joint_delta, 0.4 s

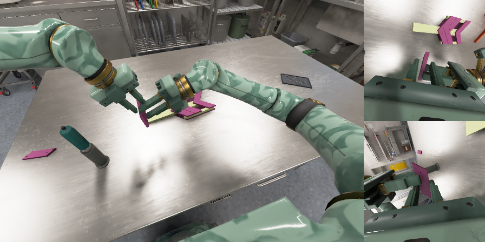R joints 66 39 -57 107 -91 60 30, 493 -11 174, 0 91 -42, 0 -42 -91, 27. L joints 122 24 -109 97 -80 63 47, 517 7 181, 0 -42 -91, 2 -91 42, 28. Torso joints 227. Base. Head -18 52. Camera 187 -24 493, 58 -19 -79, -32 -95 0

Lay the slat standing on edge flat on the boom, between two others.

R500500500502499499502473 L504504501503502504498500 B500500500 E501500
